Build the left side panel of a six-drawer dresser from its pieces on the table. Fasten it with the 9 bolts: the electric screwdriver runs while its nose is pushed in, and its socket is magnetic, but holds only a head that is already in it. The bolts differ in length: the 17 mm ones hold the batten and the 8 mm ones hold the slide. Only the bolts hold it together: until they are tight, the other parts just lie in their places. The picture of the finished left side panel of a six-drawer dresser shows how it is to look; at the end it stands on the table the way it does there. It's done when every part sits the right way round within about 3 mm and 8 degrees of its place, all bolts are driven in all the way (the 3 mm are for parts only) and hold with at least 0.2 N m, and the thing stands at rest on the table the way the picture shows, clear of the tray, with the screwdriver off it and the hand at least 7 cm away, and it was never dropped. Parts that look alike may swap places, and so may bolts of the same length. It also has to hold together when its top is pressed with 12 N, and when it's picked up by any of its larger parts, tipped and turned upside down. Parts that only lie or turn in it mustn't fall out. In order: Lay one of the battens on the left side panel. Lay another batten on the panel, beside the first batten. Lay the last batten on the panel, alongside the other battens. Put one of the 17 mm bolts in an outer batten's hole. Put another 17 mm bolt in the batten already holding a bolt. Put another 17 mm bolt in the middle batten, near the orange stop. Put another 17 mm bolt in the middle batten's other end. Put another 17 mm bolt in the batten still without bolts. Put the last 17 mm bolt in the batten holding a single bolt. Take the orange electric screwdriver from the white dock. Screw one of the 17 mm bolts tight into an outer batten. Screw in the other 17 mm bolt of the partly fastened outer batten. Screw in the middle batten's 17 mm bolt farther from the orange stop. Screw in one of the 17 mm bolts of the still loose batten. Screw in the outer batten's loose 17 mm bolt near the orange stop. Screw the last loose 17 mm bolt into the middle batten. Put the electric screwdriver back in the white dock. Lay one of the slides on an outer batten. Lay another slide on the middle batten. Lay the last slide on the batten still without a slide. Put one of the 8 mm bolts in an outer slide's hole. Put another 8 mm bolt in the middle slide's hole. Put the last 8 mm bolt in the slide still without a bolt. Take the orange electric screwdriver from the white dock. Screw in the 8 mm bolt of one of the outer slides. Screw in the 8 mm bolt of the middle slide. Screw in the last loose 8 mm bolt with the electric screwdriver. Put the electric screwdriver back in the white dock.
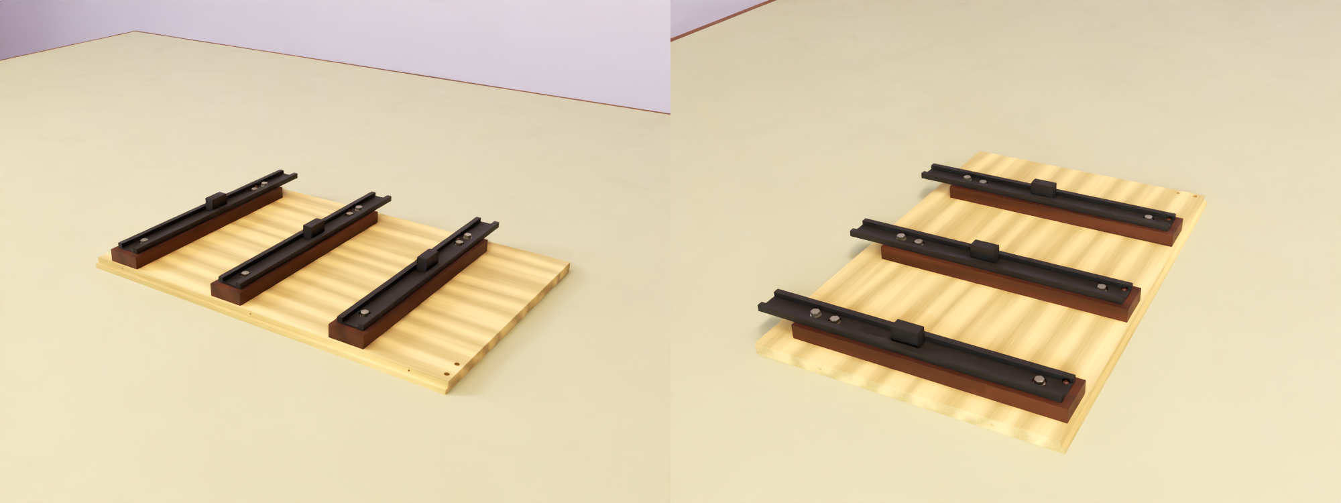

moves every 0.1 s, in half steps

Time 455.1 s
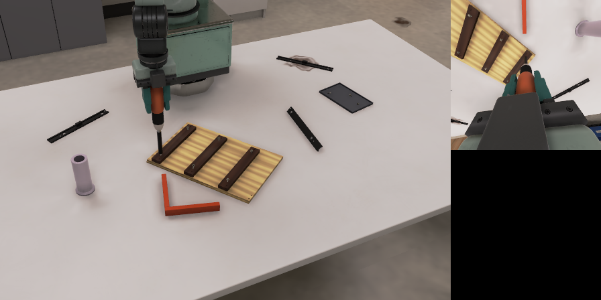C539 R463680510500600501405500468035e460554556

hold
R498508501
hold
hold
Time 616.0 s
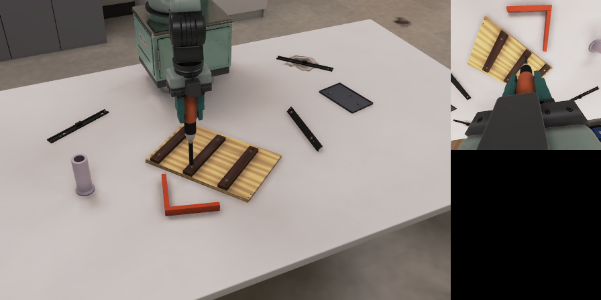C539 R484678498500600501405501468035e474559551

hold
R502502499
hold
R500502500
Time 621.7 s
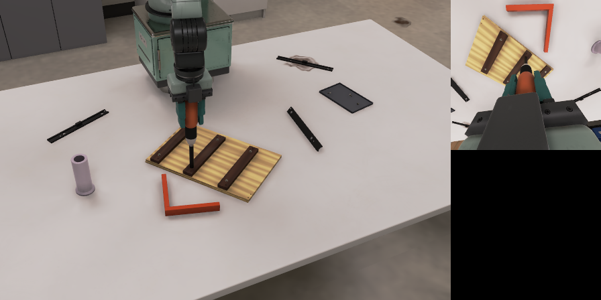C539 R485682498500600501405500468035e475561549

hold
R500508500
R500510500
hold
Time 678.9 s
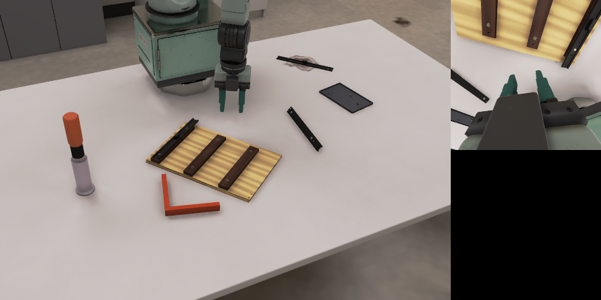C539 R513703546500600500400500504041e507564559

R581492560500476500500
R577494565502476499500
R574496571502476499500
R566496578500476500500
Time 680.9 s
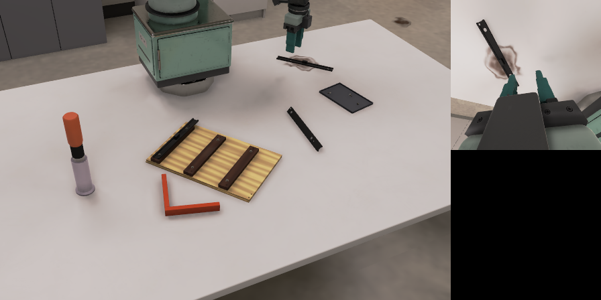C539 R565702639500600500448500415041e529570644

R553518562502474499500
R542518547502480499500
R531516535500486500500
R518514520500492500500
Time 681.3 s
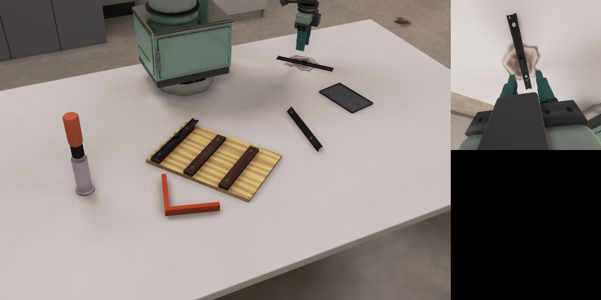C539 R573706648499600500460500408041e531577651

R509510509
hold
hold
R502500499
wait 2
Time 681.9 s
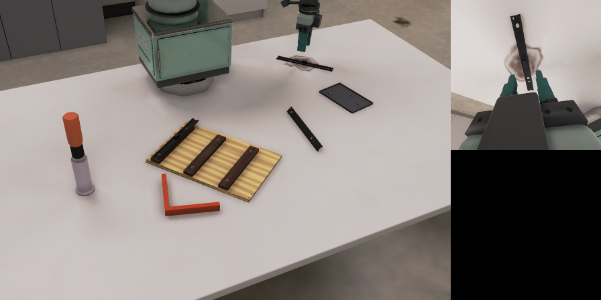C539 R574707649500600500460500408041e532578651

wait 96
R500500500500498500475
R502508499
R503516498
R508528498
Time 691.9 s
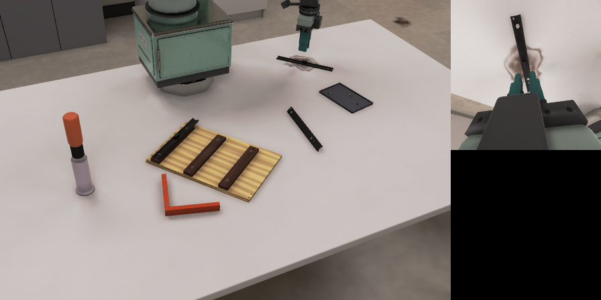C539 R575709649500600500461500408016e533580651

R510538497
R508544498
R506542499
R503532498
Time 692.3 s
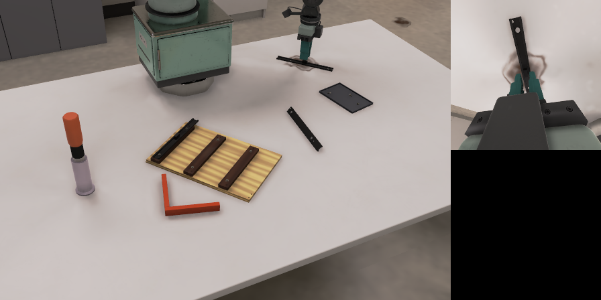C539 R576717648500600500461500408016e538587651

R502520499
R500512500
hold
hold
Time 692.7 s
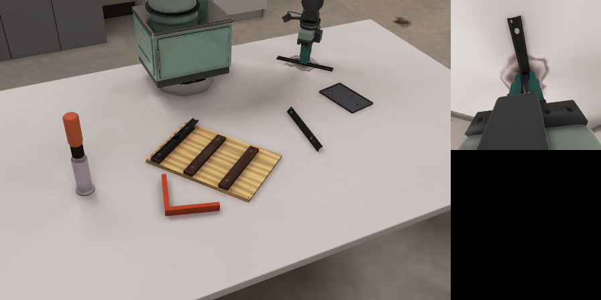C539 R577720648500600500461500408016e539589650

R500500500500500500483
hold
hold
hold
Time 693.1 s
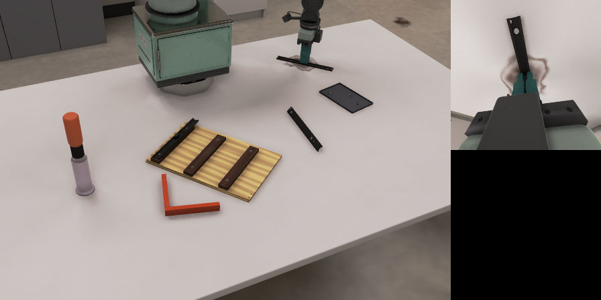C539 R577720648500600500461500408007e539589650

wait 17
R502496499
R502492499
R501482497500502500500
R496472493500504500500
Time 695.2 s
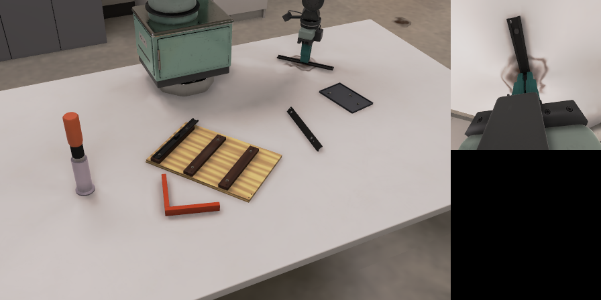C539 R577718648500600500460500408007e539588650

R487464480500508500500
R475460468500512500500
R468462451500518500500
R461466435500526500500
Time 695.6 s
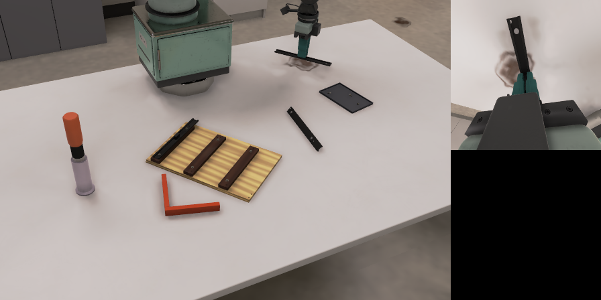C539 R572710641500600500452501412007e536579646

R456474421500532500500
R455480411500534500500
R461484405498536501500e500474438
R470486400499536503500
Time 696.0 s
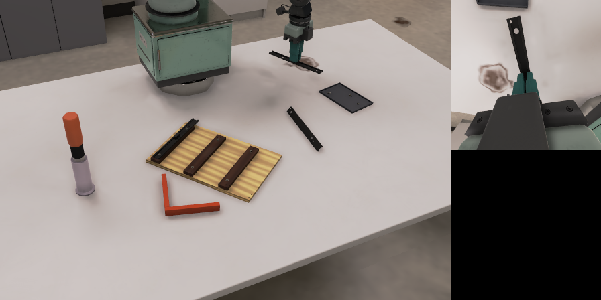C539 R563706623501600500432501426007e535571632

R476486395500536500500
R478490398500536500500e503490432
R480494399500534500500
R483498395500532500500
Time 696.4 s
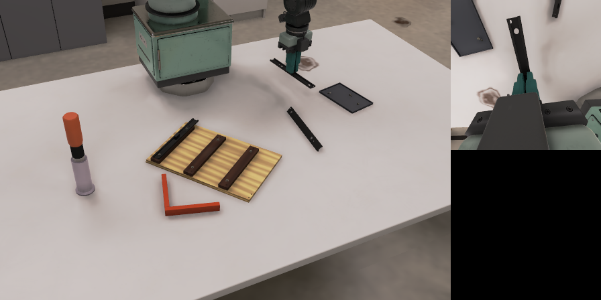C539 R559704600500600500415501447007e536568617

R479498395500532500500
R473496394498530501500
R466494398498528501500
R460492399500530500500
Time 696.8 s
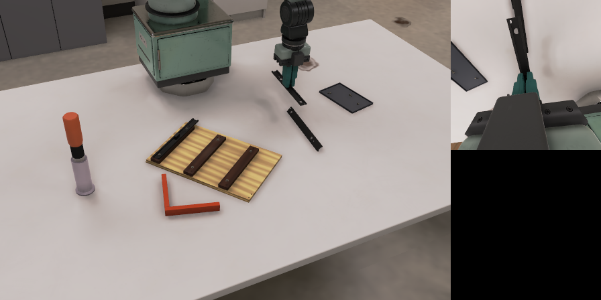C539 R553703577500600500405500468007e535568601

R454494404500528500500
R447496404500528500500
R442498408500528500500e480502435
R438500413500528500500
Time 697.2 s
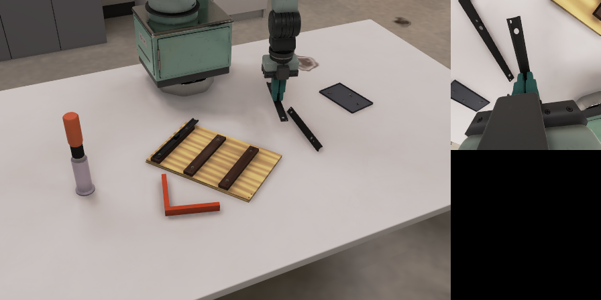C539 R542702557500600500401501489007e530568585

R433502421498528501500
R427502422498530501500
R420502426500530500500
R417504429500530500500
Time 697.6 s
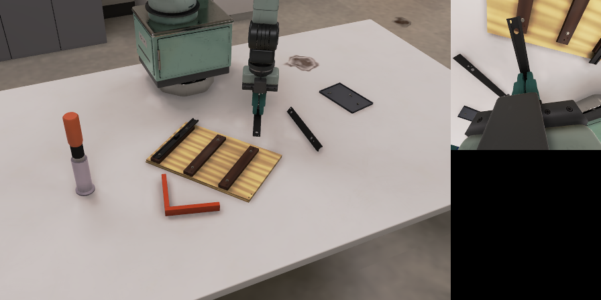C539 R527703540500600500401500510007e524569571

R414504436500532500500
R414504445500534500500e462506448
R417508454500532500500
R423512460498528501500
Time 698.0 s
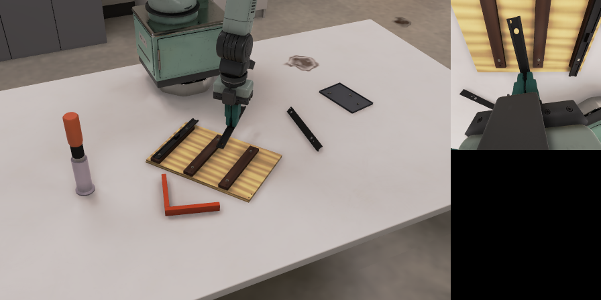C539 R509704528501600500406500534007e515570559

R437516469498524501500
R454520480500518500500
R472518486500512500500
R484512493
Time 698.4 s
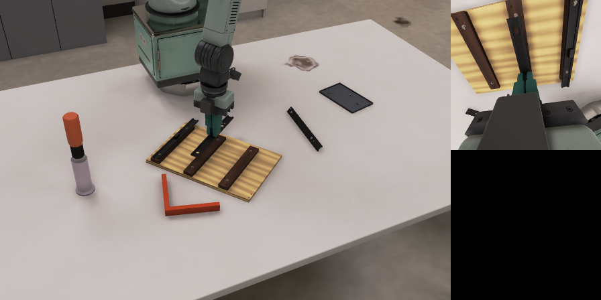C539 R498708522500600500412500547007e508573551

R496506497
hold
hold
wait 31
R499500498
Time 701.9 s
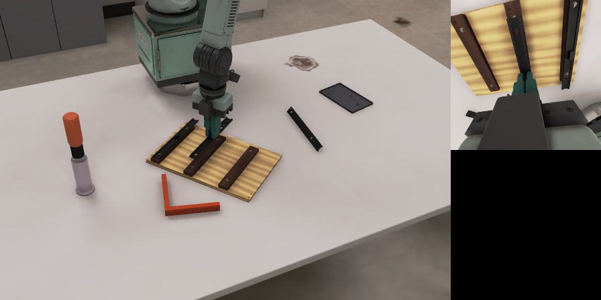C539 R497709522500600500412500547007e507574550

R498504497
R495510491
R495514487
R493516483
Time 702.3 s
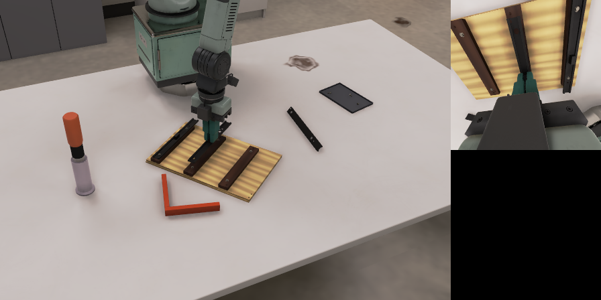C539 R496711520500600500412500547007e507576548

R494518485
R495516487
R498512492
R498508497
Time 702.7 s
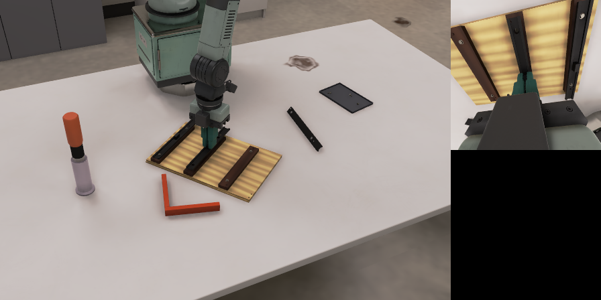C539 R496714518500600500412500547007e506579545

R499508498
R499506498
R499506498500502500500
R500504500
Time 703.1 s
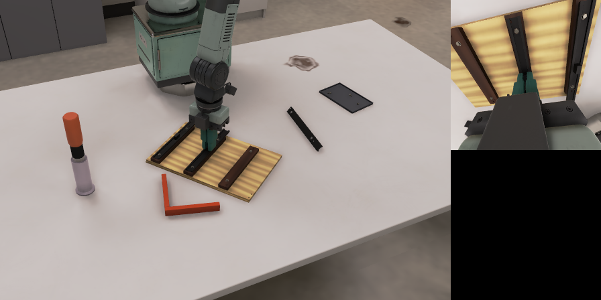C539 R495716517500600500412500548007e506580544

R500504500500500500500
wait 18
R503502501500500500508
R504500500
R504498500
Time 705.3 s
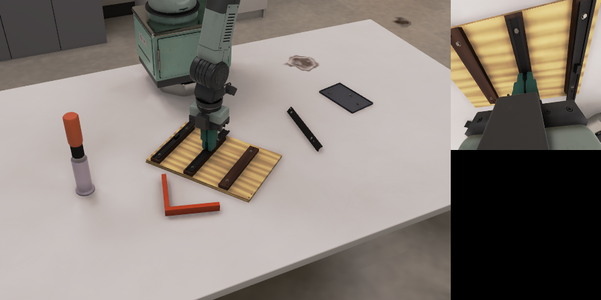C539 R495716517500600500412500548007e506581544

R505500502
R504500503
R503500505
R500502504
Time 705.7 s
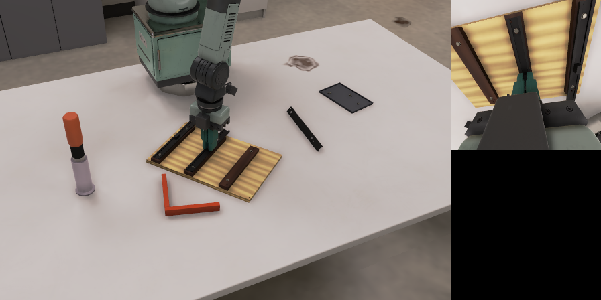C539 R496716517500600499412500548007e506580544

R498502505
R497500504
R495500503
R496502500
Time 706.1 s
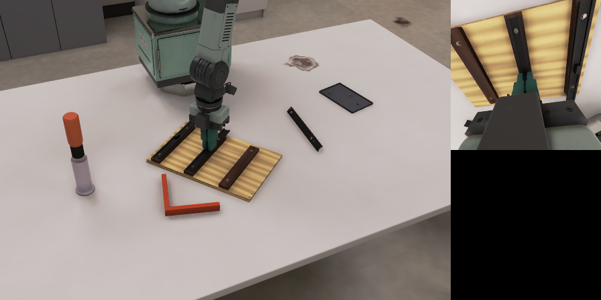C539 R495716518501600499412501548008e505580543

R495502498
R495502496
R497502495
R499500494
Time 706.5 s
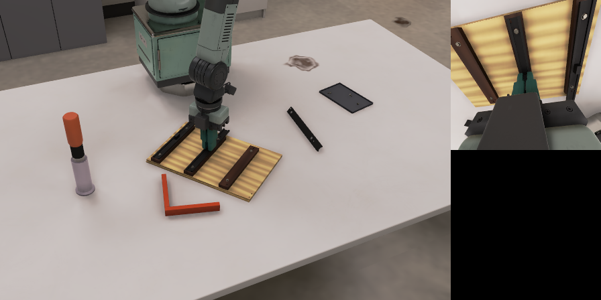C539 R495716518501600501412501548008e505580543

R502500495498500501508
hold
R503500498
R504500500
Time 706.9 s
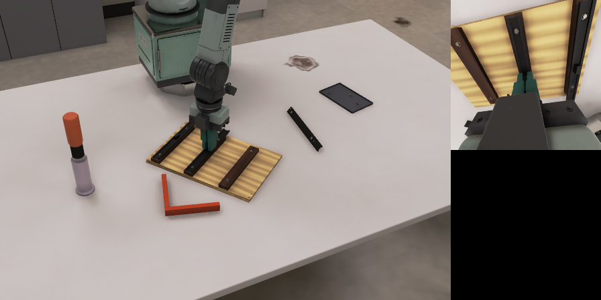C539 R495716517500600500412500548008e506581544

R505500502
R503500501
R500500500
hold
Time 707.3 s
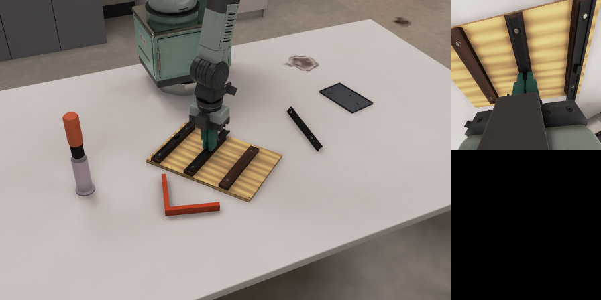C539 R495716517500600500412500548008e506580544

hold
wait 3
R500500500500500500522
hold
hold
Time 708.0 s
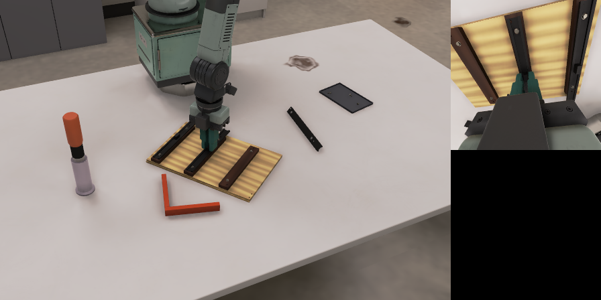C539 R495716517500600500412501548020e505580543

hold
hold
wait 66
R500496500
R500490500
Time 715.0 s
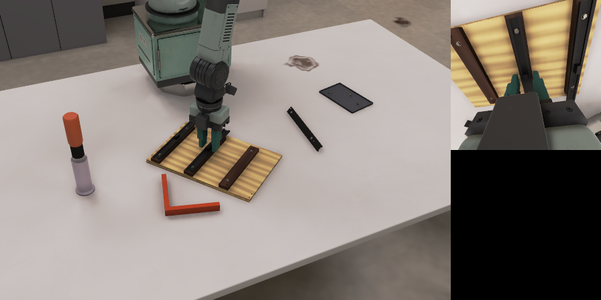C539 R495715517500600500412501548030e505580544

R506484503500498500500
R517478506500494500500
R537470514501486502500
R556466519501482502512
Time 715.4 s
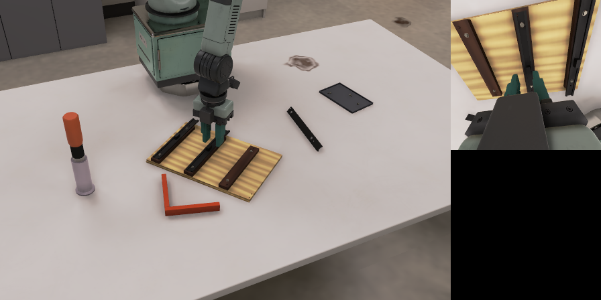C539 R499711519500600500410500543030e509577549

R576468526500474500500
R590474530500470500500
R596480533500466500500
R596486536500466500500
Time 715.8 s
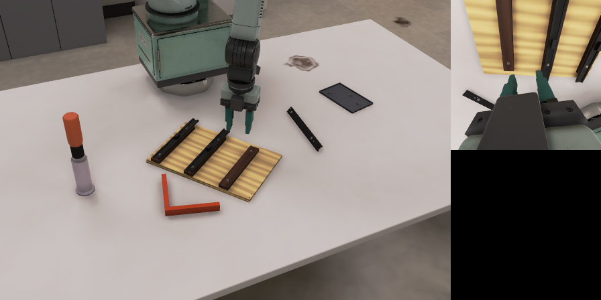C539 R518705525500600500403500523042e520573561

R598490537500466500500
R604492539500464500500
R604494539500464500500e547510561
R604494539500464500500
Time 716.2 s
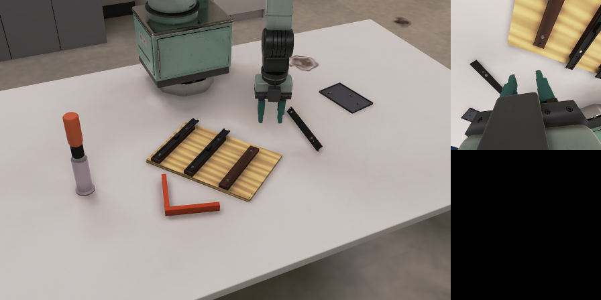C539 R540703533500600500400500497042e530574574

R597502535502466499500
R589510533502468499500
R573514528500474500500
R556514522499480498500
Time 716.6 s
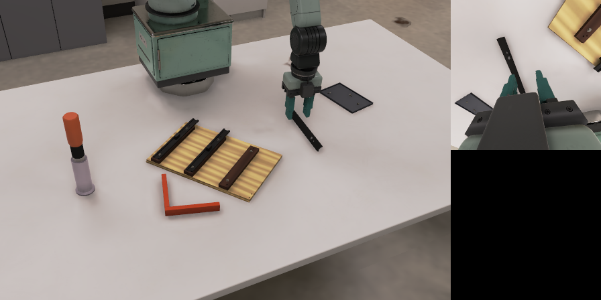C539 R558704541500600500404500474042e538579582

R538514515499486498500
R520512507
R510506501500498500500
hold
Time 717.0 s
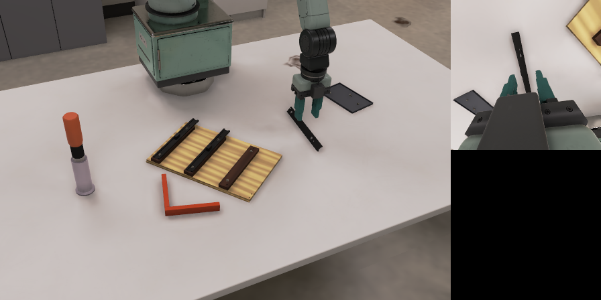C539 R564707543500600500406500467042e540582584

hold
hold
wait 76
R501508497
R502520495
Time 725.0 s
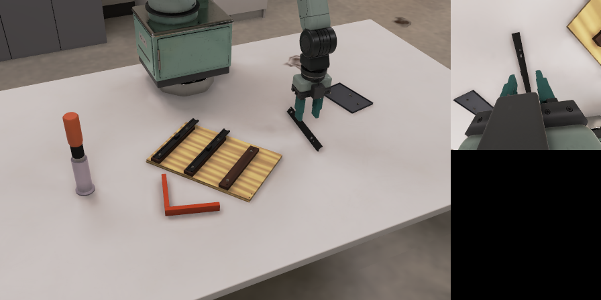C539 R564707542500600500406500467042e540582583

R502534492e512530489
R504544491
R502546492
R500540496
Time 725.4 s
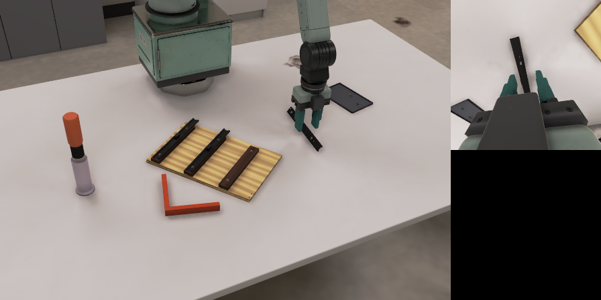C539 R564716541500600500406500467042e543589580

R498526497
R495514498
R494506497
R491500496
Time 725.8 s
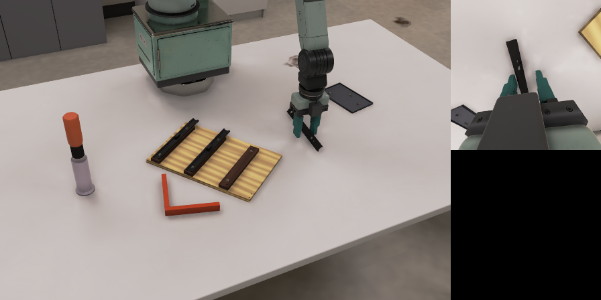C539 R564720540500600500406500467042e543592578

R491498496
R491496496
R491496496
R491496496
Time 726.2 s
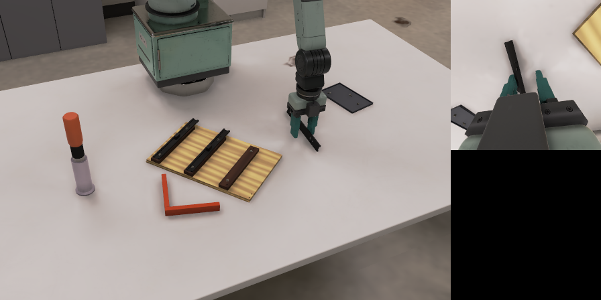C539 R562719539500600500406500467042e542591577

R492498498
R492498498
R491498496
R489500497
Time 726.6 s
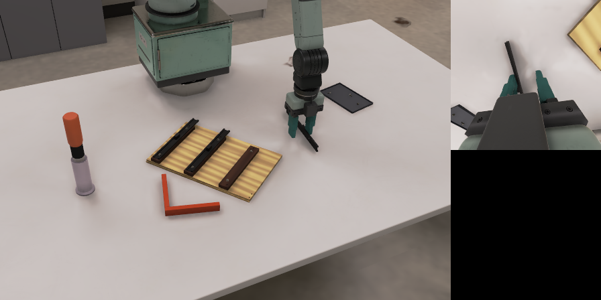C539 R560719539500600500406500467042e541590576

R490500499
R495498498
R498494501
R499492507
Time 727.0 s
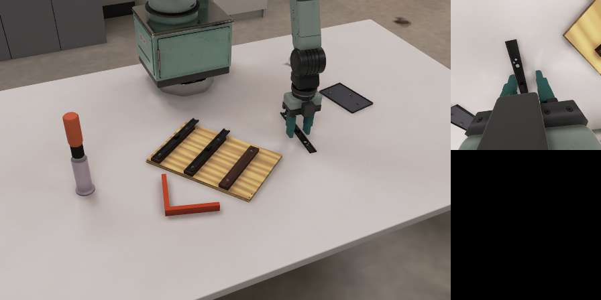C539 R558718538500600500406500467042e540589575

R503492517
R504492523
R503492526
R503494526
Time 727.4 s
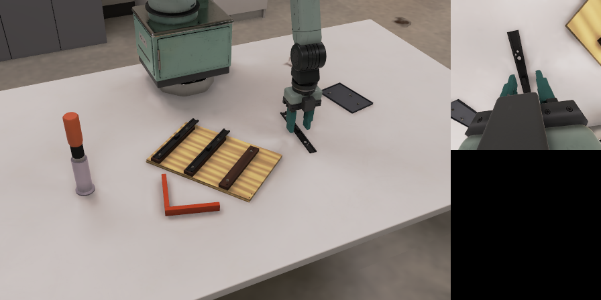C539 R559716543500600500406500467042e541586578

R503496521
R503496514
R502496508
hold
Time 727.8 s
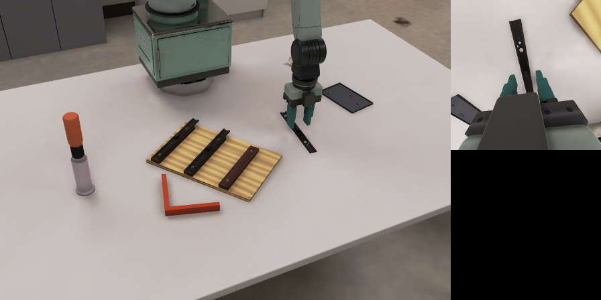C539 R559715546500600500406500467042e541585580

hold
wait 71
R500502500500500500475
hold
R500504500
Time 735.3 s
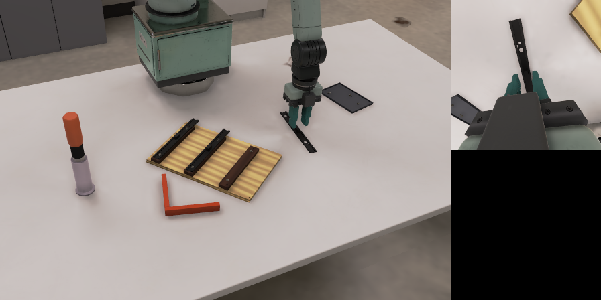C539 R559716546500600500406500467021e541585580

R500508500
R502512499
R502514499
R500514500
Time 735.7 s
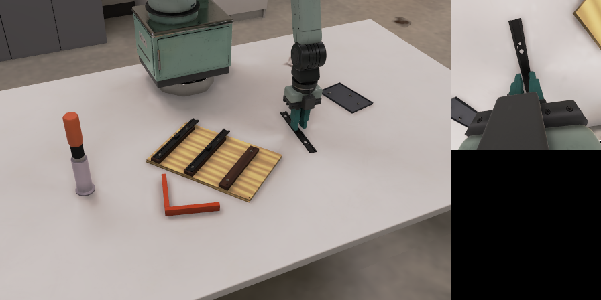C539 R560718546500600500406500467017e541587580

R500512500
R502508499
R500506500
hold
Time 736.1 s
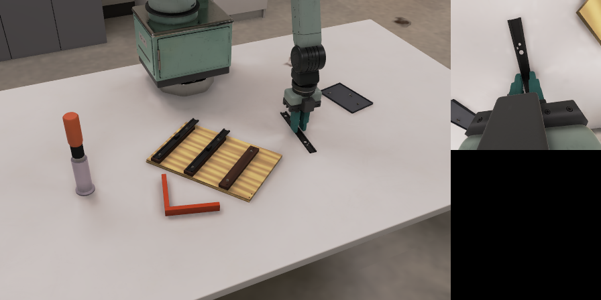C539 R559720546500600500406500467017e542589579

hold
R500500500500500500483
hold
hold
hold
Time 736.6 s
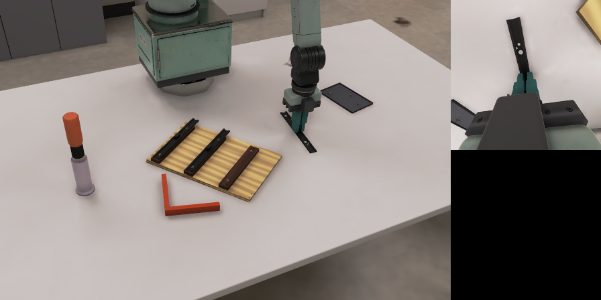C539 R559720546500600500406500467007e542589579

hold
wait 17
R502498499
R501494497
R499484498500498500500
